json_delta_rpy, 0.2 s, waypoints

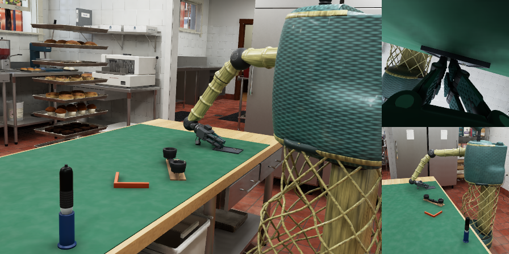R 650 -311 33, -94 1 -34, -1 -100 -1, 6. Base. Camera -456 1397 523, 60 -78 -20, -78 -62 5

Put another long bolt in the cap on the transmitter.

{"arm": {"position": {"x": 0.0, "y": 0.7, "z": 5.7}, "rotation": {"roll": 0.0, "pitch": 0.0, "yaw": 0.1}, "grip": 0.00}}
